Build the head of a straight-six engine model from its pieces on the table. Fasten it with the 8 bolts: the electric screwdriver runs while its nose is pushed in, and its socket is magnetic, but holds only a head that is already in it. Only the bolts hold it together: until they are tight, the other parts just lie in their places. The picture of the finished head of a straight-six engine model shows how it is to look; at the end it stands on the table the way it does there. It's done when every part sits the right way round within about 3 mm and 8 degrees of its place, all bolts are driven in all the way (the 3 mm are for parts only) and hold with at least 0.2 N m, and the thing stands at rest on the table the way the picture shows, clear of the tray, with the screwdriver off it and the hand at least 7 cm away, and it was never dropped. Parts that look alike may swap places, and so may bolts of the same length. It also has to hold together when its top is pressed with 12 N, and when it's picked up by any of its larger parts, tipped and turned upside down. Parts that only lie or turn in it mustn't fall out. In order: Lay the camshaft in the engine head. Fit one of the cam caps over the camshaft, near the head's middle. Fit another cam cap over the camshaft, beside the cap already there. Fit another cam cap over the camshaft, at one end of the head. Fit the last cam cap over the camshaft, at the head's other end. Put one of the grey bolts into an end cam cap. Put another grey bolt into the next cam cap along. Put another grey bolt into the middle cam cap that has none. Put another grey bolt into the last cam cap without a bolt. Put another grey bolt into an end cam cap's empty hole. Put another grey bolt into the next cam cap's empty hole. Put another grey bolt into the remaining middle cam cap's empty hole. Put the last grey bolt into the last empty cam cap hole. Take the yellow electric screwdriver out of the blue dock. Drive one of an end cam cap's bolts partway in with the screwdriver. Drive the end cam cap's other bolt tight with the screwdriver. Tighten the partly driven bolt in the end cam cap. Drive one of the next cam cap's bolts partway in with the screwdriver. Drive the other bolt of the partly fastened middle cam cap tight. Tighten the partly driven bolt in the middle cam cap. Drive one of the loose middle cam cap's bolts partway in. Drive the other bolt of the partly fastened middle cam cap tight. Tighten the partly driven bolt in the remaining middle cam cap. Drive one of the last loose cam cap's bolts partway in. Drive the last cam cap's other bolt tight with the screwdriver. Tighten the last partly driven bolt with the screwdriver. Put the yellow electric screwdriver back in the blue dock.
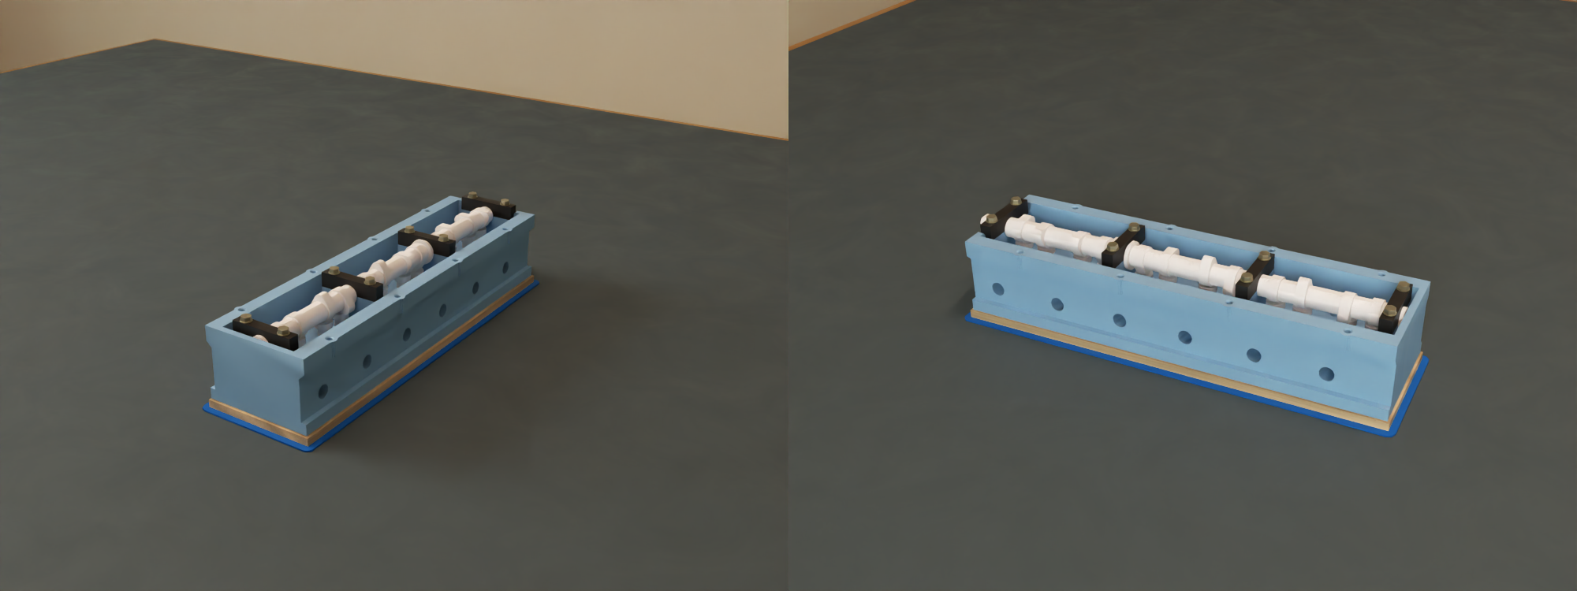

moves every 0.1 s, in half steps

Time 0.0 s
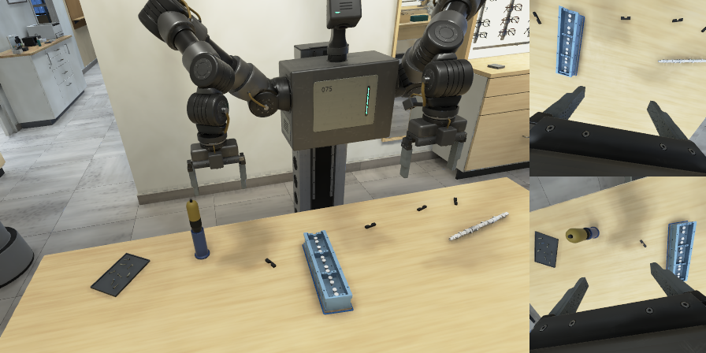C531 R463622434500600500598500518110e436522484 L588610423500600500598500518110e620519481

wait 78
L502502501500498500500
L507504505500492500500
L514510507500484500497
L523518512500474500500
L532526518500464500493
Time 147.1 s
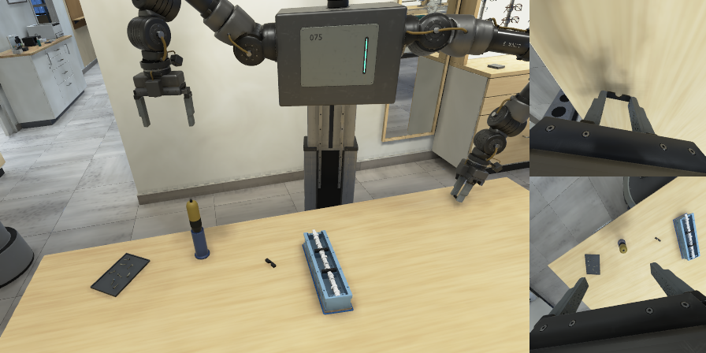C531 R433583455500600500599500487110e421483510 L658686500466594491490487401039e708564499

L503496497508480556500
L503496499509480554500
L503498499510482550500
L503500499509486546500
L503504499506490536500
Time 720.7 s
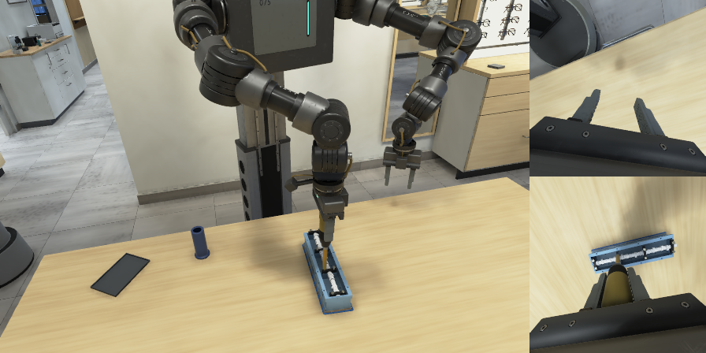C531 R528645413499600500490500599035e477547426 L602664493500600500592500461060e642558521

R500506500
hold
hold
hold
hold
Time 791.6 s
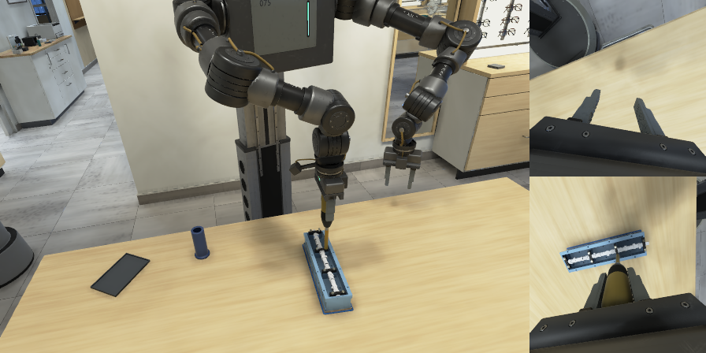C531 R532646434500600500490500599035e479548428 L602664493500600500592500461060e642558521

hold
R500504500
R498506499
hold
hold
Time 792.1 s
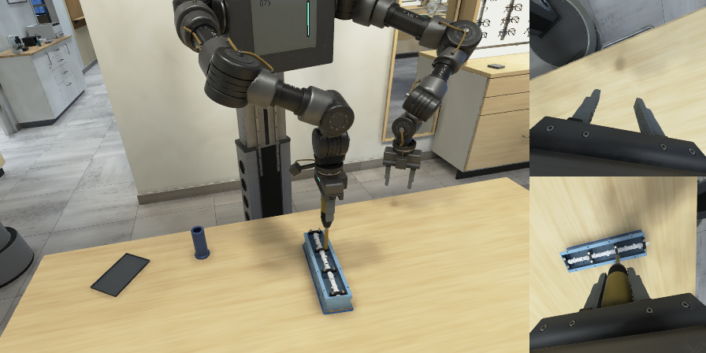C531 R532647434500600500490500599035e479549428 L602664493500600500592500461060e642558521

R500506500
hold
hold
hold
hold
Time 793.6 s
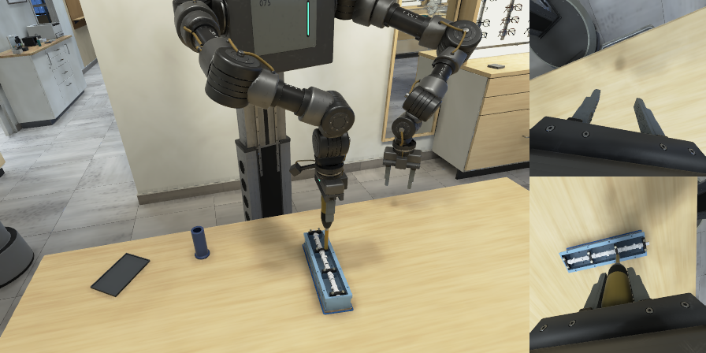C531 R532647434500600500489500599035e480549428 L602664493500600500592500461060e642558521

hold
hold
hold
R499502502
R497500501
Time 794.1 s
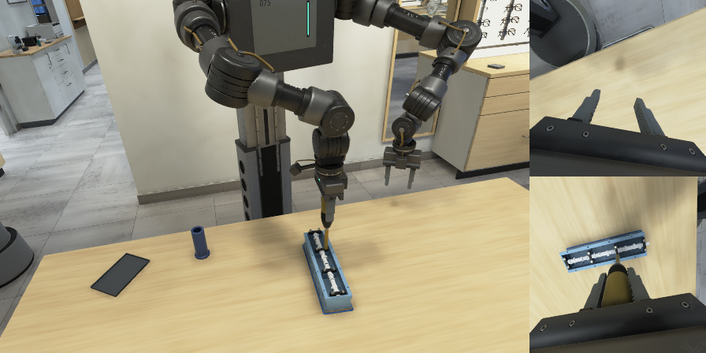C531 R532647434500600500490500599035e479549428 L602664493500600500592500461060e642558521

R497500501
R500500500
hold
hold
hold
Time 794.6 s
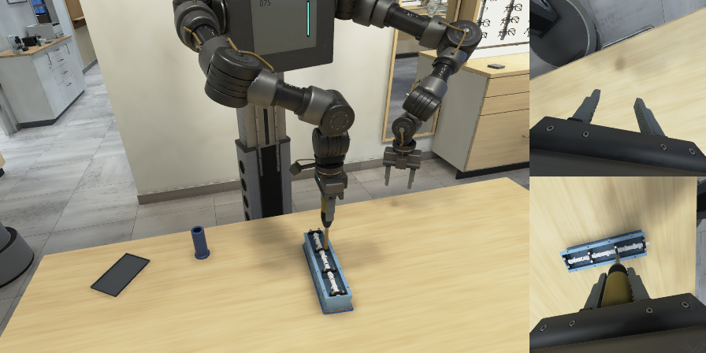C531 R532646434500600500490500599035e479549428 L602664493500600500592500461060e642558521

hold
hold
hold
hold
hold
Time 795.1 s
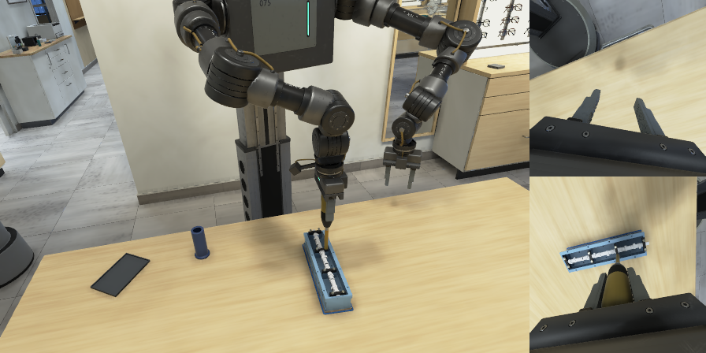C531 R532646434500600500490500599035e479549428 L602664493500600500592500461060e642558521

hold
hold
hold
hold
hold
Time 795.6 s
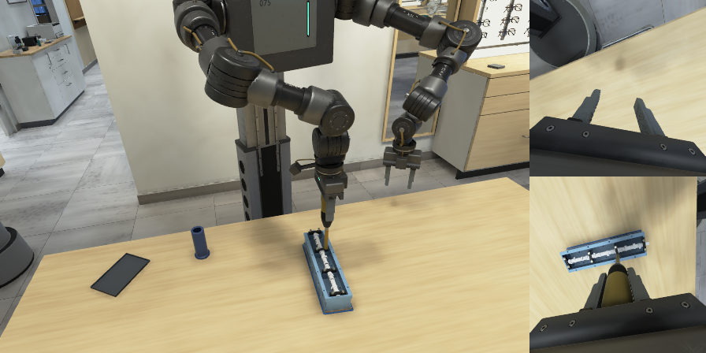C531 R532646434500600500490500599035e479549428 L602664493500600500592500461060e642558521

R499500502
R499496502
R497490501
R498486499
R496484501
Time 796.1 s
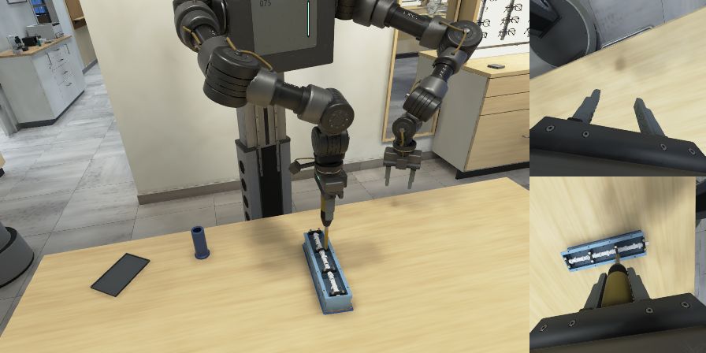C531 R532645434500600500490500599035e479548427 L602664492500600500592500461060e642558521

R493488502
R490492499
R489496496
R489498496
R488498498
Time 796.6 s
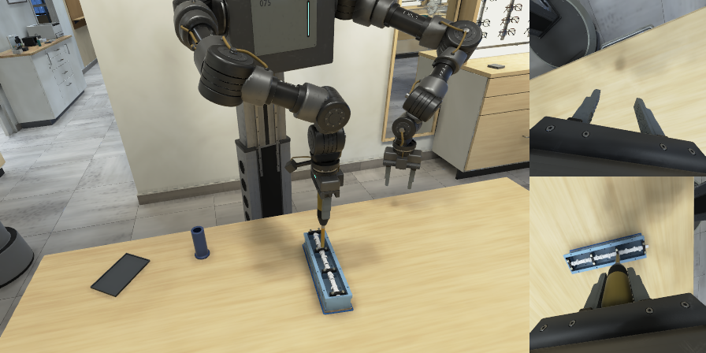C531 R529644433500600500490500599035e476547426 L602664492500600500592500461060e642558521

R487498500
R489498500
R489498500
R490498499
R490500499
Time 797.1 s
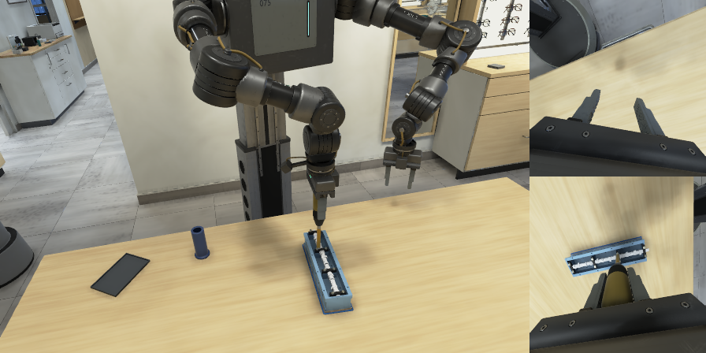C531 R527644433500600500490500599035e474547425 L602664492500600500592500461060e642558521

R494502500
R497502501
R499502502
R499502502
R500502500
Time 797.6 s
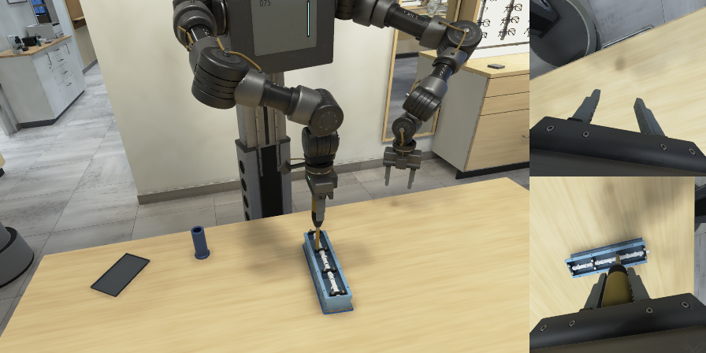C531 R526645433500600500490500599035e473548425 L602664492500600500592500461060e642558521

hold
R500500500
hold
hold
hold
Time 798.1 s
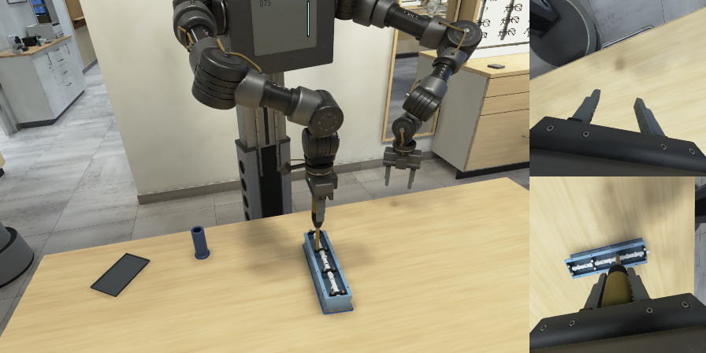C531 R526646433500600500490500599035e473548425 L602664492500600500592500461060e642558521

hold
hold
hold
hold
hold
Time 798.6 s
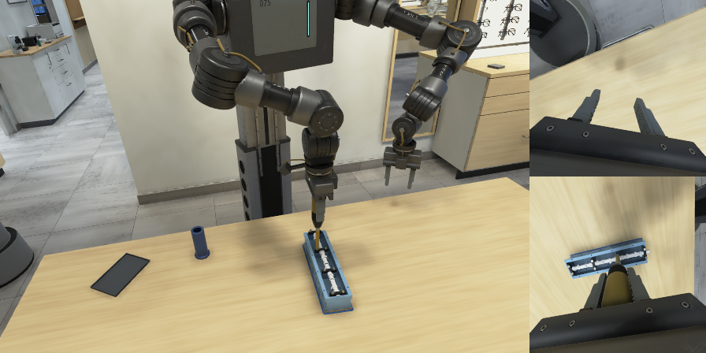C531 R526646433500600500490500599035e473548425 L602664492500600500592500461060e642558521

hold
hold
hold
hold
R502498501
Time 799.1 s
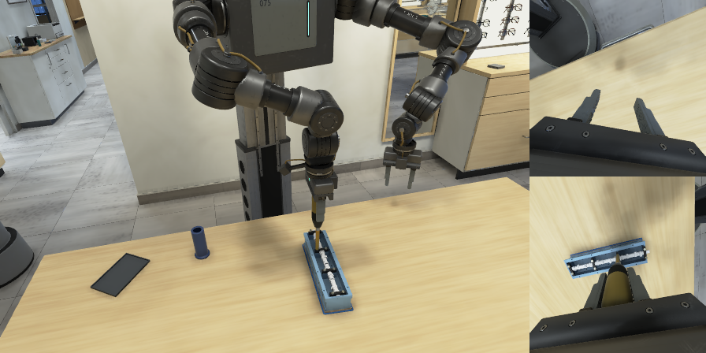C531 R526646433499600500490500599035e473548425 L602664492500600500592500461060e642558521

R502502501e504496501
R500504500
R499506502
hold
hold
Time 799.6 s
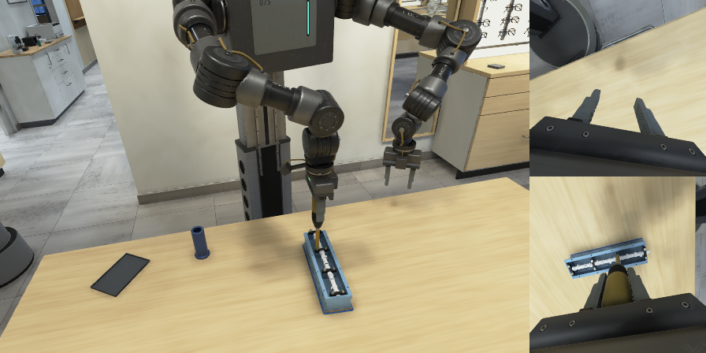C531 R526646433499600500489500599035e474548426 L602664493500600500592500461060e642557521

R500506500
hold
hold
hold
hold
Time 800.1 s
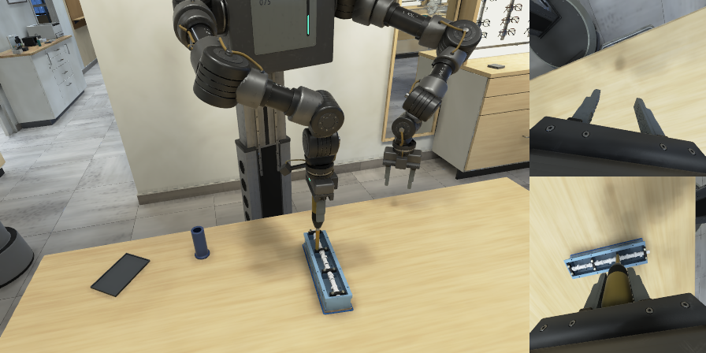C531 R526646433499600500489500599035e474548426 L602664493500600500592500461060e642557521

hold
hold
hold
hold
hold
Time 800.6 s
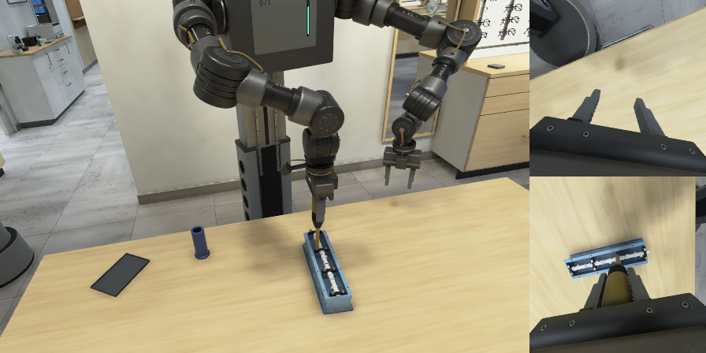C531 R526646433499600500489500599035e474548426 L602664493500600500592500461060e642557521

R500506500
hold
hold
R500506500
hold
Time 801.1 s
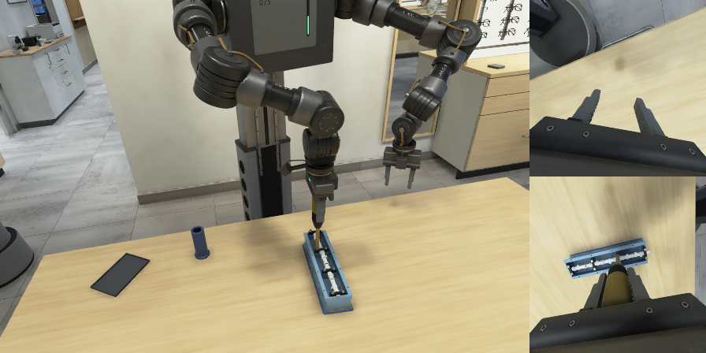C531 R526646433499600500489500599035e474548426 L602664493500600500592500461060e642557521

hold
R500506500
hold
R498508499
hold
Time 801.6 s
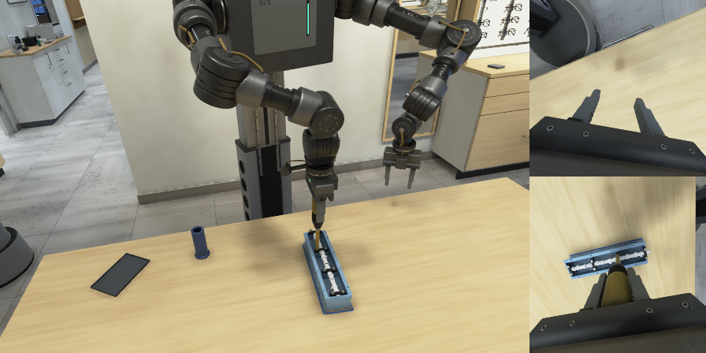C531 R526646433499600500489500599035e474548426 L602664493500600500592500461060e642557521

hold
hold
hold
hold
hold
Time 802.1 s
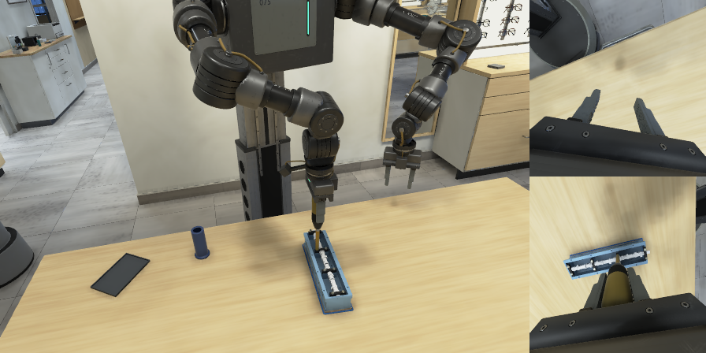C531 R526646433499600500489500599035e474548426 L602664493500600500592500461060e642557521

hold
hold
R500508500
hold
R498506499
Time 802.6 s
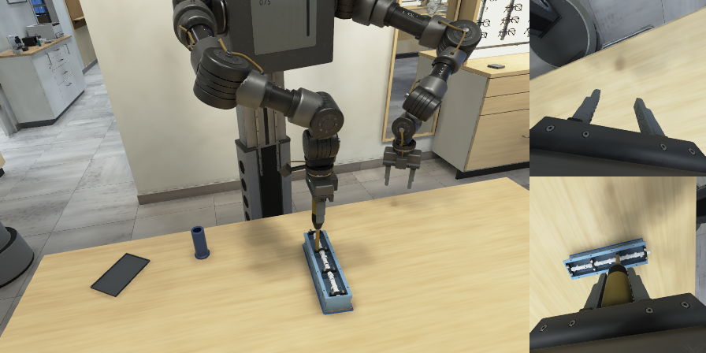C531 R526647433499600500490500599035e474548426 L602664493500600500592500461060e642557521

hold
hold
hold
hold
hold
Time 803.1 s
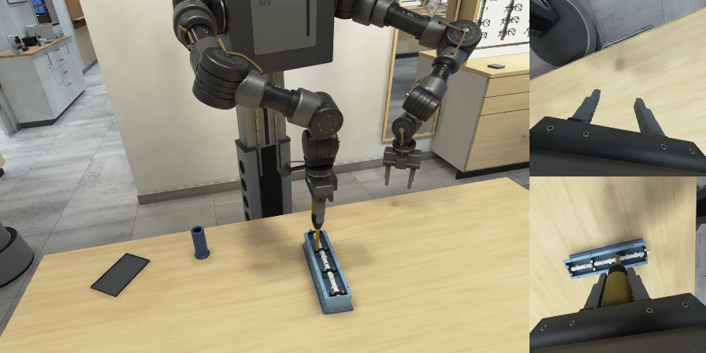C531 R526647433500600500489500599035e473548426 L602664493500600500592500461060e642557521

hold
hold
R499502502
hold
R500500500
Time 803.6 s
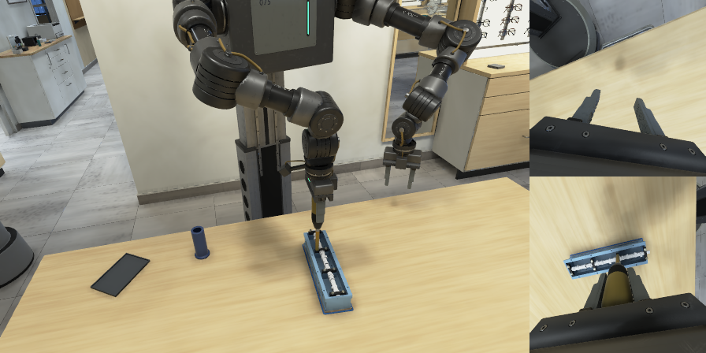C531 R526646433499600500489500599035e474548426 L602664493500600500592500461060e642557521

R500500500
hold
hold
hold
hold
hold
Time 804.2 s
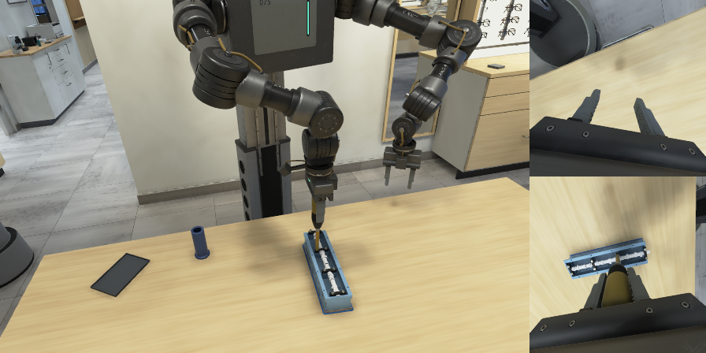C531 R526646433499600500490500599035e473548426 L602664493500600500592500461060e642557521

hold
hold
hold
hold
hold
hold
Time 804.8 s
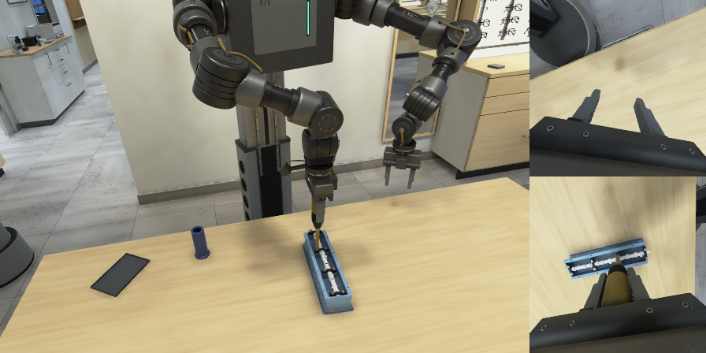C531 R526646433499600500490500599035e473548426 L602664493500600500592500461060e642557521

hold
hold
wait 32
R500500500
R500498500
R500494500
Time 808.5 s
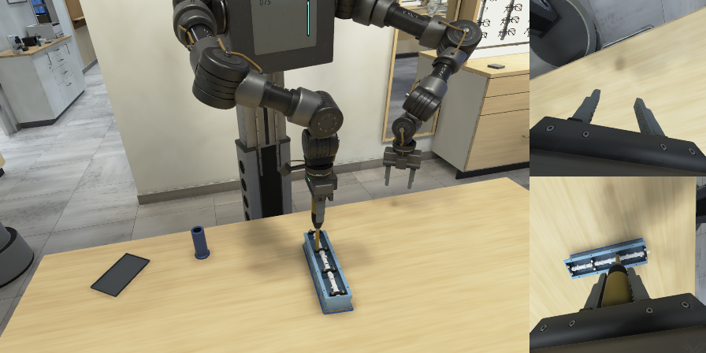C531 R526646433500600500490500599035e473548426 L602664492500600500592500461060e642557521

R499488502
R499480504
R499474510
R500476523
R501482539
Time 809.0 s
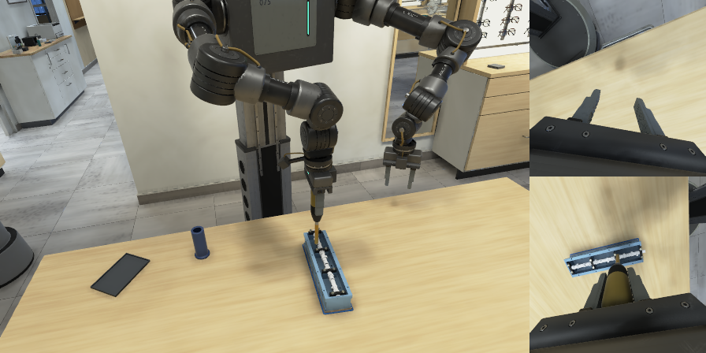C531 R526642435500600500490500599035e473546425 L602664492500600500592500461060e642557521

R502488554
R500492561
R500494561e519502507
R498496552
R499498538e518498504
